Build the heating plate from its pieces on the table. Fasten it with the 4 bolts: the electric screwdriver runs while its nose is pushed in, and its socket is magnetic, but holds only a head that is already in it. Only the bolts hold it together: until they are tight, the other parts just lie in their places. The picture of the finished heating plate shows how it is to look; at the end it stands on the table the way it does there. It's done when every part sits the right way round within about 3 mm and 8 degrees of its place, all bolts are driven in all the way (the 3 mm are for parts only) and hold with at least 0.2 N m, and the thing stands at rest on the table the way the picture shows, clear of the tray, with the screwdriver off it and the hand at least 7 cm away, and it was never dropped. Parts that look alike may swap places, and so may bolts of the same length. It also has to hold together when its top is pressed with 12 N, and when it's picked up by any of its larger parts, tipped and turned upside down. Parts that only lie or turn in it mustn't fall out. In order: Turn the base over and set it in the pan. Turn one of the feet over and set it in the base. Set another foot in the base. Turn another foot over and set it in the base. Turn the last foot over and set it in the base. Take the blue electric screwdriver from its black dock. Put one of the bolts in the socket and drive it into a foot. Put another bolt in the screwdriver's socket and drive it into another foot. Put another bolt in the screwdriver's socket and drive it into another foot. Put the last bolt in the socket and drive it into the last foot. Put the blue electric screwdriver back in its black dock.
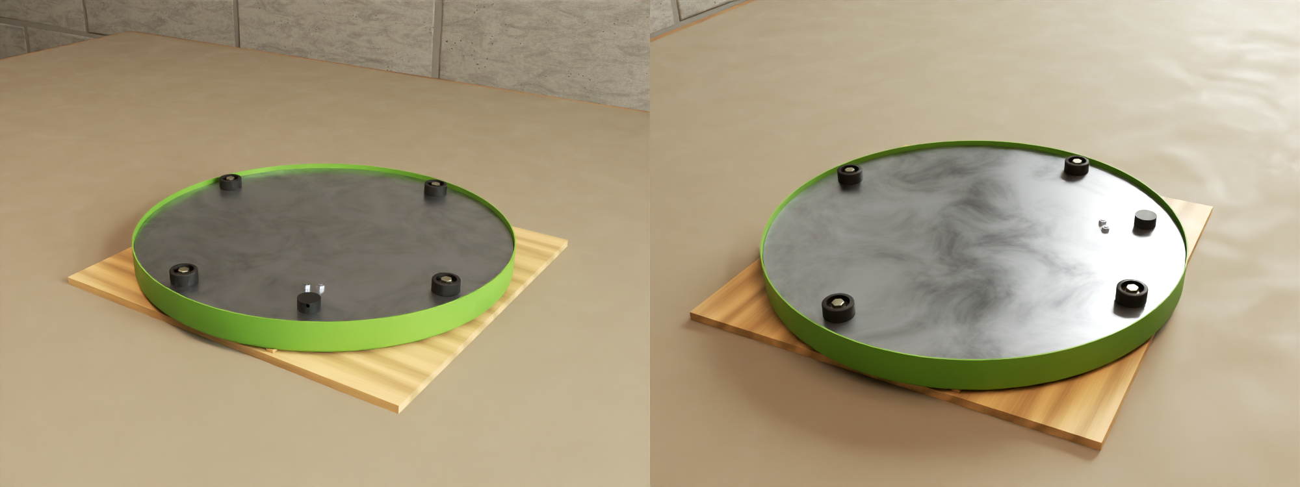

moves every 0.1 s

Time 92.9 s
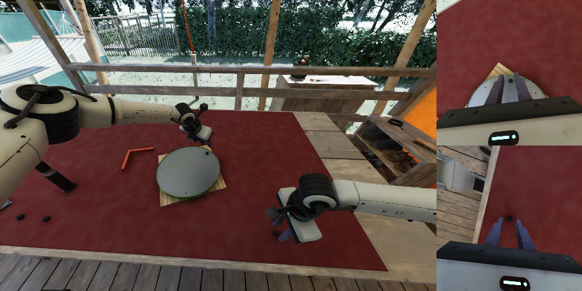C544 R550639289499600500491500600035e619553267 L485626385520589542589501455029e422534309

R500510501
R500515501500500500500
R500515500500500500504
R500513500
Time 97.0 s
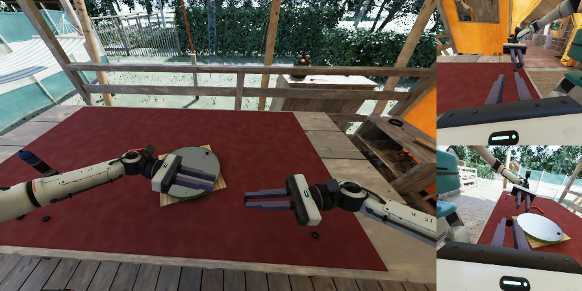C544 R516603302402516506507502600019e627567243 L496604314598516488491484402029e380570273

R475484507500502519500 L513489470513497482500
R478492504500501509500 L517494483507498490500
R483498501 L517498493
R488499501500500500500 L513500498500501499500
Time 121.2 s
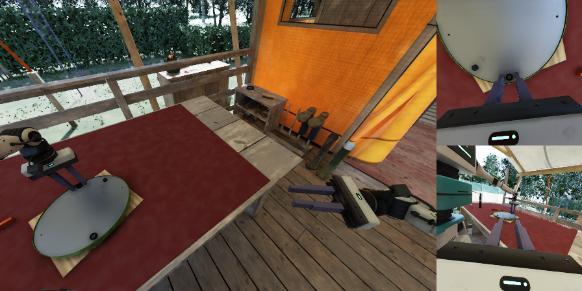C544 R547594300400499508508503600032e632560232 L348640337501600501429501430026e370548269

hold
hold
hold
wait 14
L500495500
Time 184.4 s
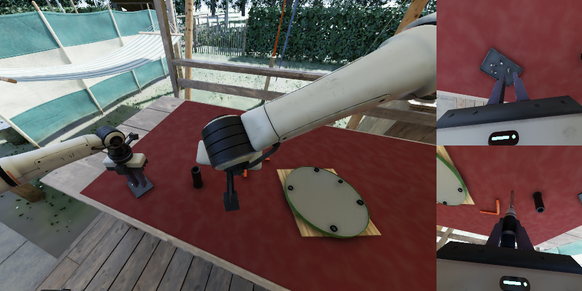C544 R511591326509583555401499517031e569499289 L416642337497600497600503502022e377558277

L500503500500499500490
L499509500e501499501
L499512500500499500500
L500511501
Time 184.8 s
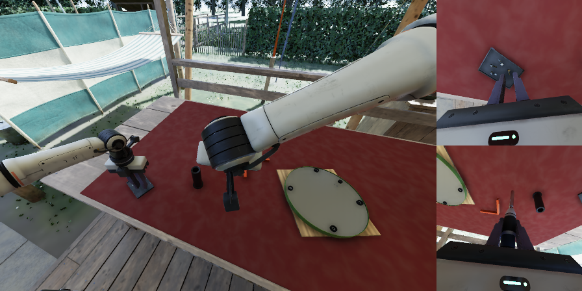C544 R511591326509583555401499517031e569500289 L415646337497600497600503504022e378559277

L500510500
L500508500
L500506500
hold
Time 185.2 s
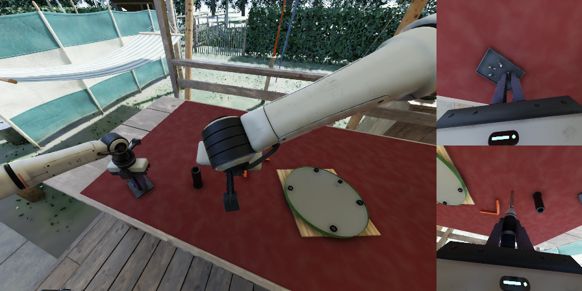C544 R511591326509583555401499517031e569500289 L416649337497600497600503504012e378560278

hold
R500500500 L500501500500500500488
hold
hold
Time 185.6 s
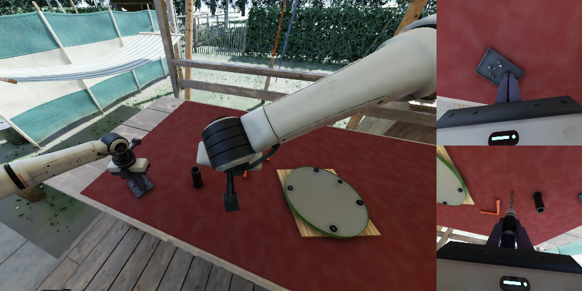C544 R511592326509583555401499517031e569500289 L416649337497600497600503503002e378560278

hold
hold
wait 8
L499499499
L499490499
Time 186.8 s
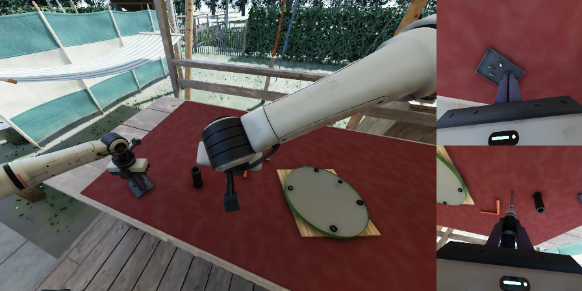C544 R511592326509583555401499517031e569500289 L415649337497600497600503503003e378560277

L502480499500502498500
L512476497500510490500
L522478494500518483500
L527486492500523478500
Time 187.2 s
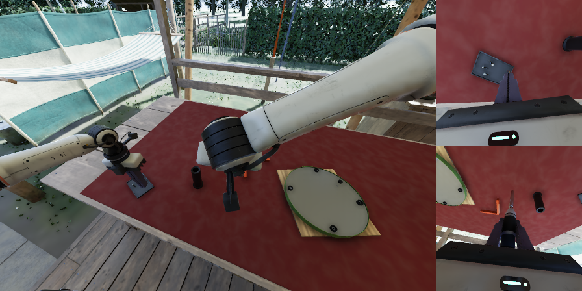C544 R511592326509583555401499517031e569500289 L422638335514599496598485484003e375557274

L530494490500526475500
L532496489502526474500
L533495489504525474500
L533494489506523473500
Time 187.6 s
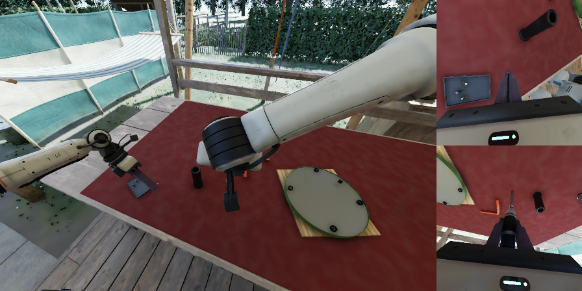C544 R511592326509583555401499517031e569500289 L436636330549586487571452449003e375560272

L534493489509521471500
L536493488513518470500
L538492488516514470500
L540491488518510470500
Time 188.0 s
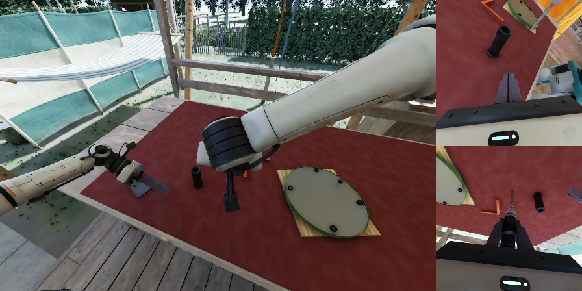C544 R511592326509583555401499517031e569500289 L452633324579559486530442424003e376568269

L543491488521506471500
L545491488524500473500
L546491488526494477500
L546492488526489484500
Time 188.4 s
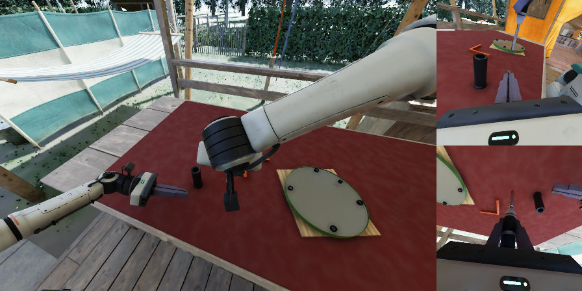C544 R511592326509583555401499517031e569500289 L473630319596528505514467407003e378579259

L546493489524487491500
L546495490521486499500
L543497492518486503500
L537500498512490503500
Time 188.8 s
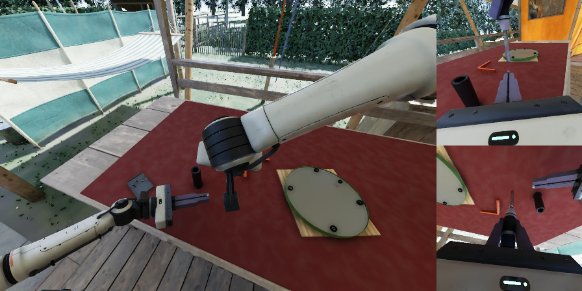C544 R511592327509583555401499517031e569500289 L493628316593520531533495406003e380587246

L532503504505495502500
L526504507
L519504506e510506515
L513503504
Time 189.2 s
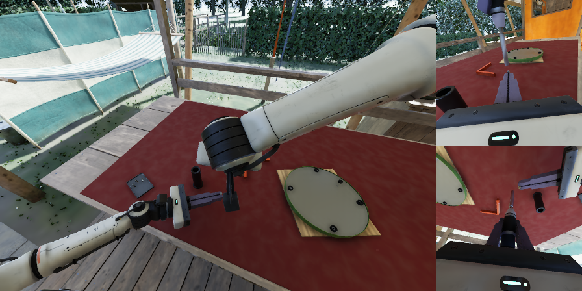C544 R511592326509583555401499517031e569500289 L503630319592521534536498407003e385592250

L508502502
L504501501
hold
hold
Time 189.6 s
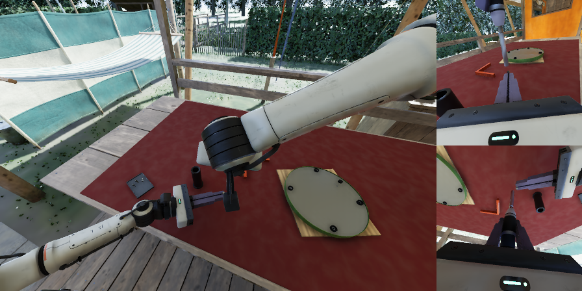C544 R511591326509583555401499517031e569500289 L505630320592521534536498407003e387593252

L499500500501500500500
hold
hold
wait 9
L502500500
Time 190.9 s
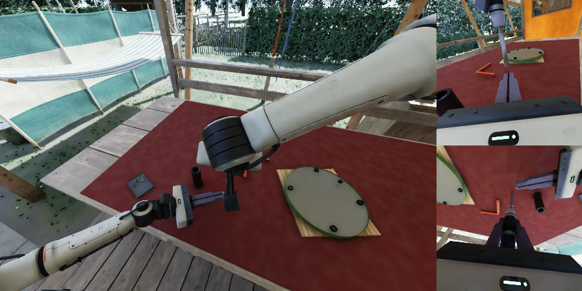C544 R511592326509583555401499517031e569500289 L505630320592520535536498407003e387593252

L504499502
L505498503
L506498503
L506499503
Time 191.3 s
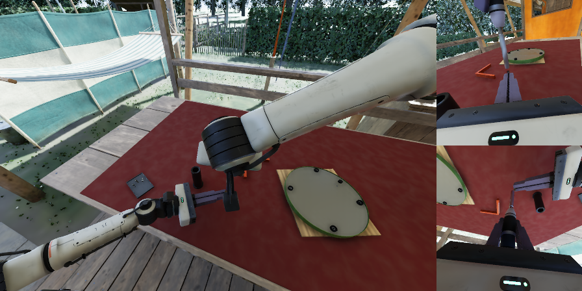C544 R511591326509583555401499517031e569500289 L507629321592520534535498407003e388593254

L506499503
L504498502
hold
L500500500
L500500500
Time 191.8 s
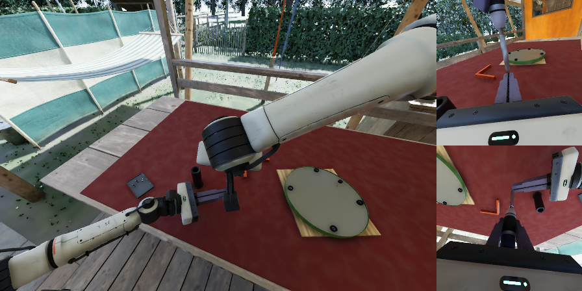C544 R511592326509583555401499517031e569500289 L509629322592520535536498407003e389593256

hold
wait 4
L500498500
L500496500
L500496500
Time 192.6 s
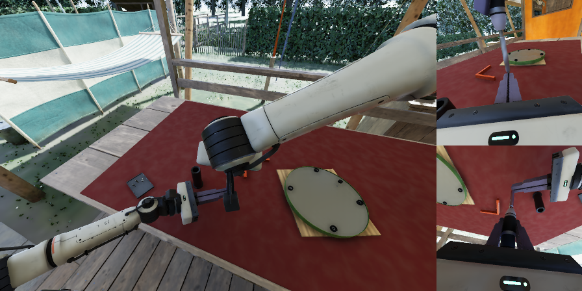C544 R511592326509583555401499517031e569500289 L509628322592521535536498407003e388592256

R499499500500498500500 L500496501
R498499500500489500500
R497499500500477500500
R495500499499465501500
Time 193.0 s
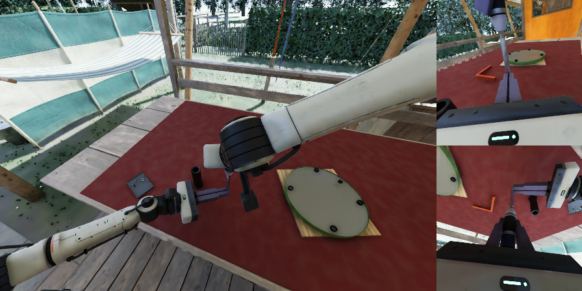C544 R510591327495583555400499492031e575500288 L509627322592521534535498407003e388592257

R494501498499458500500e549507486
R494500496499459500500
R495499496499463500500e530500485
R496500496499467499500
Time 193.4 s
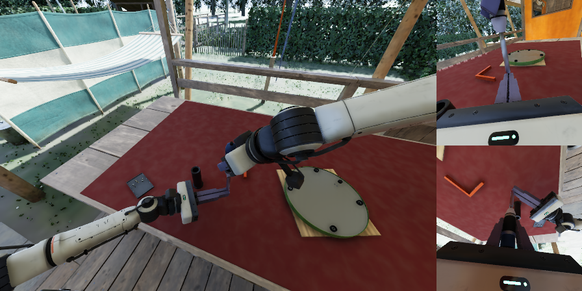C544 R506592328464583542423499436031e594503282 L509628322592520534535498406002e388592256

R497499496500472499500
R498499496500479500500
R499499498500489500500 L499499500
R499499499500497499500
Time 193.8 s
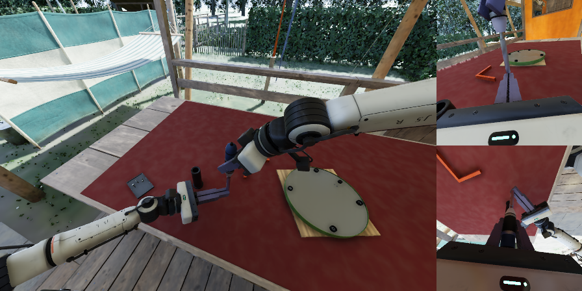C544 R505592327454583532441499419031e600506279 L509627322592521535536498407002e388592256

hold
L500499500
hold
hold
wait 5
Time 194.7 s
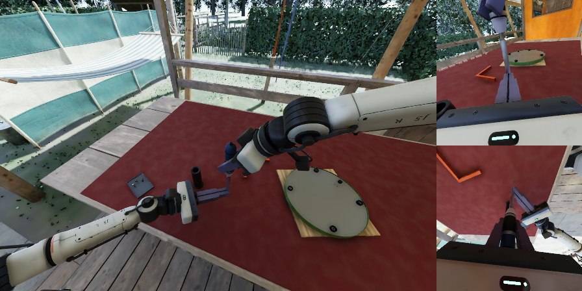C544 R505592327455583532441499419031e599506280 L509627322592521535536498407002e388592257

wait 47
L500500500500500500514
L500500500500500500513
hold
hold
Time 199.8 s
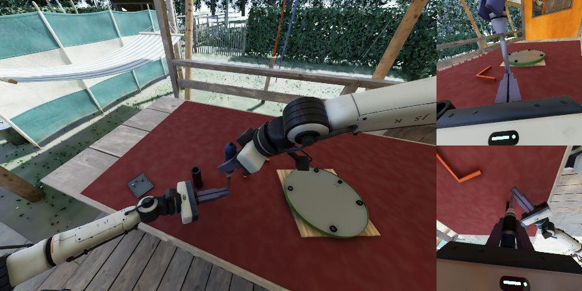C544 R505592327455584532441499419031e599506280 L509627322592520535536498407008e388592257

hold
hold
R501498500 L498500500
R503491500500501500500 L490500497
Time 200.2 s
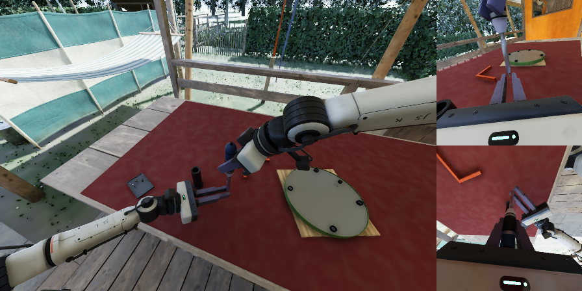C544 R505591327455584532441499419031e599505280 L508627322592520535536498407015e388592256

R509485501500503500500 L480499494498500500507
R525490504500508500500e514494484 L469499496490502500500
R541499508500513500500 L461500501482505501500
R549503511500515500500 L457501504476506502500
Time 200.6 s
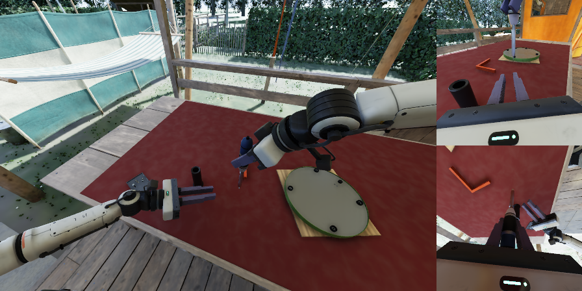C544 R519588330460583538430499429031e606504273 L493627320593528526531481407022e380584255

R551503511500516500500 L454502507471505504500
R551503510499516500500 L453502509468502507500
R551503510499517499500e525516477 L452503510468499510500
R551502510500517499500e525522477 L453504509469496514500
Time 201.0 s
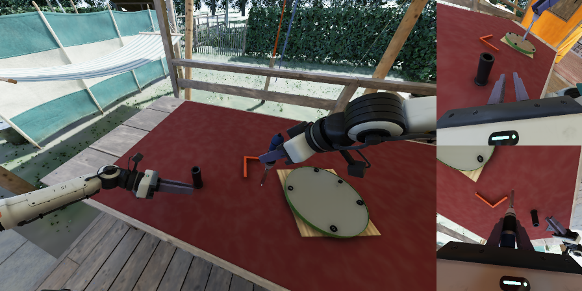C544 R539589334470584545416499446031e618509262 L474627323589544509534447422022e373569263

R550503510501516500500 L454504509470493517500
R551503510500516500500 L455503509472489519500
R551502510500517500500 L456503509474486519500
R550501510500516499500e514519481 L458503509476482520500
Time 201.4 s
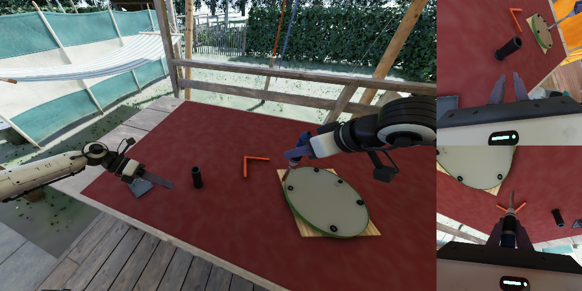C544 R565591338483583553404499472031e627517252 L452628328571570497564433462022e371558267

R547504508500515499500 L460504509479480521500
R534514505500511500500 L461503509481478521500
R518523503500506500500 L461503509483476520500
R507521501 L462503509486474519500e499487504
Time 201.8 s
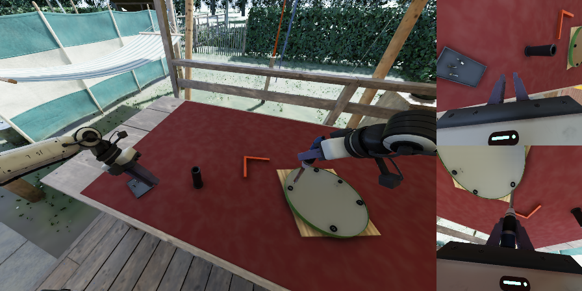C544 R578597340491584554401499485031e630524247 L436629332550586496587450501022e371552269

R501514500500501500500 L464502509488473519500
R499506499 L465500508490471519500
L466500508493470518500
L466501508494470518500
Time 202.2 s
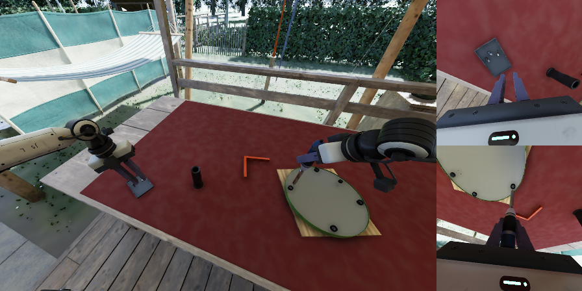C544 R578601340491583554401499486031e630525248 L419630337522598499584482551022e371548270

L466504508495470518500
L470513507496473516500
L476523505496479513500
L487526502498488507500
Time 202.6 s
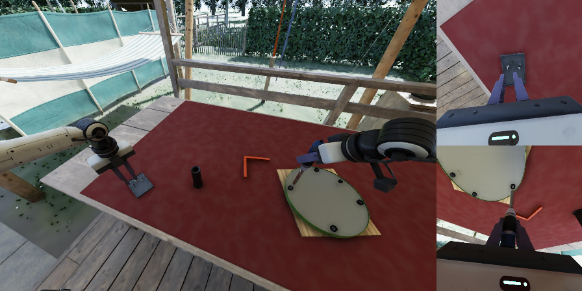C544 R578601339491584554401499486031e630525248 L407637340501600496562502578022e373549275

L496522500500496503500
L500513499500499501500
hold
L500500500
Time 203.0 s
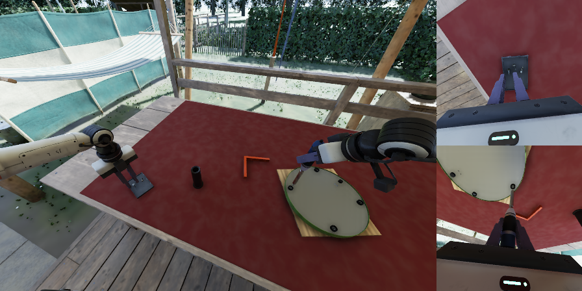C544 R578601340491584554401499486031e630525248 L407642340500600496560503580022e375551276

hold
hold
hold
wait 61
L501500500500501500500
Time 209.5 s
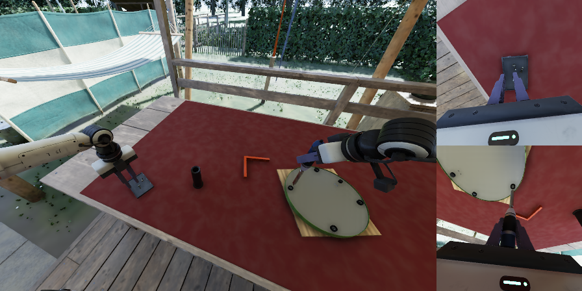C544 R578601340491584554401499486031e630525248 L407642340500600496561503580022e375551276

L507500498500505500500
L513500495500509500500
L515500494500511500500
L514500495500510500500
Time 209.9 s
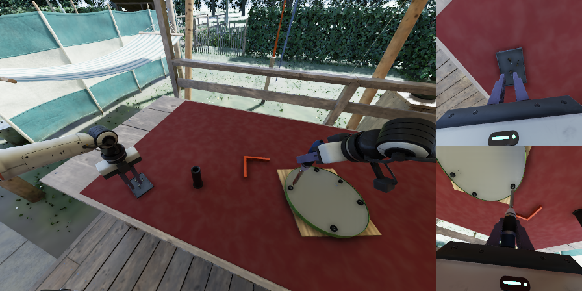C544 R578601340491584554401499486031e630525248 L412642338499600497571503571022e375551276

L508501497
L502501499500502500500
L500500500
hold
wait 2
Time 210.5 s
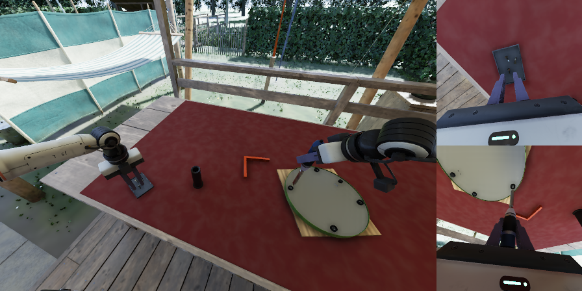C544 R578601340491584554401499486031e630525248 L413642337499600497573503568022e375551277

hold
hold
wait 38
R500501500 L500502500500500500490
R501504500 L500507500
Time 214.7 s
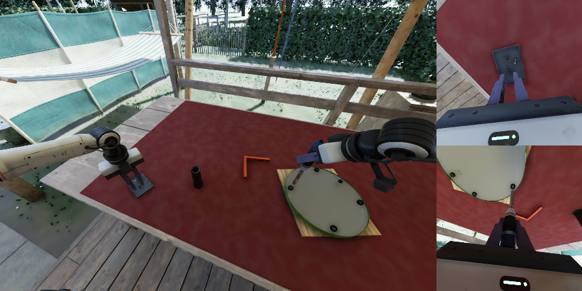C544 R578601340491584554401499486031e630525248 L413642337499600497573503568022e375552277

R501507501 L501512499
R500509501 L501512499
R500508501e501508502 L500510500
R500506501 L500508500
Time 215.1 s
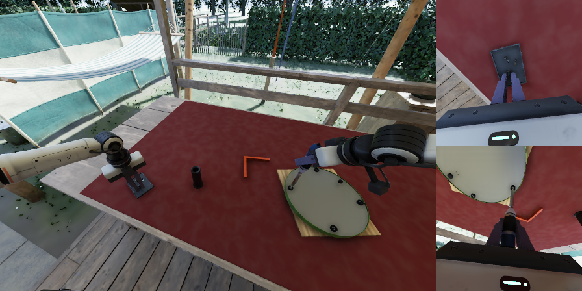C544 R578605340491584554401499486031e630528249 L414647337499600496573503568012e376554278

R500505500 L500506500
R500504500 L500504501
R500503500
R500503500
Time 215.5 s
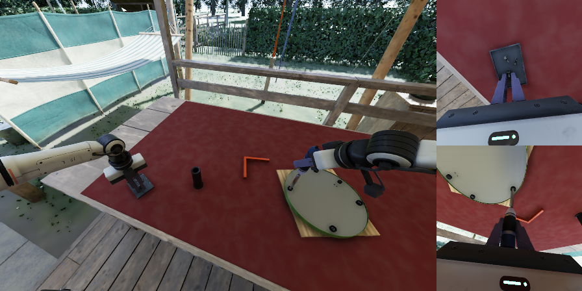C544 R578608340491583555401499486031e630529250 L414649337499600497573503568012e377554278

hold
R500501500
hold
hold
L500501500
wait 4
R500500500 L500501500500500499488
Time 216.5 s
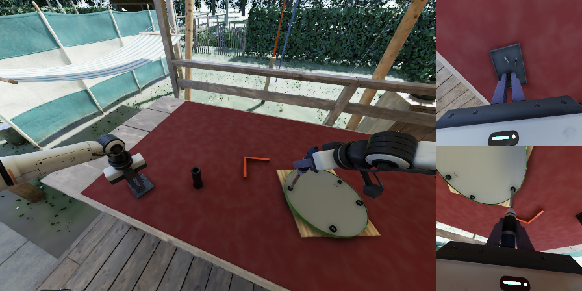C544 R578608340491584554401499486031e630529250 L414649337499600497573503568012e377554278

R500501500
R500502500 L500501500500500500500
R500502500
R500501500
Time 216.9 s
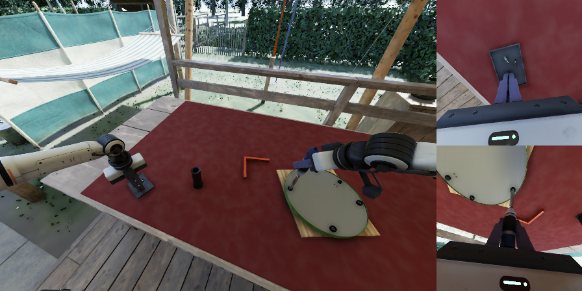C544 R578609340491584554401499486031e630530250 L414649338499600497573503568003e377554278

hold
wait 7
R499500500
R499501499
R500502499
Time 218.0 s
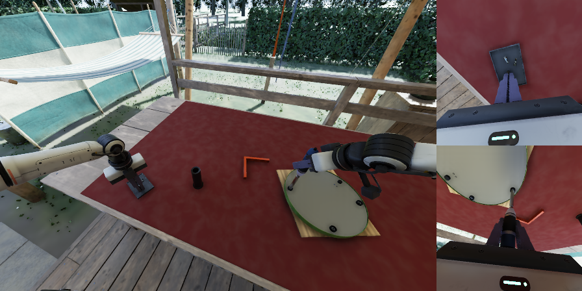C544 R578610340491583554401499486031e630530250 L414649338500600497573502568003e377554278

R500503499
R501505499
R501506498
R501507498
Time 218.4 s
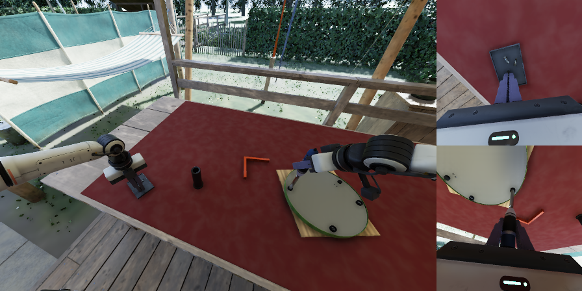C544 R578610340491583555401499486031e630530250 L414649338500600497573502568003e377554278

R501508498
R501508499
R501507499
R501507499
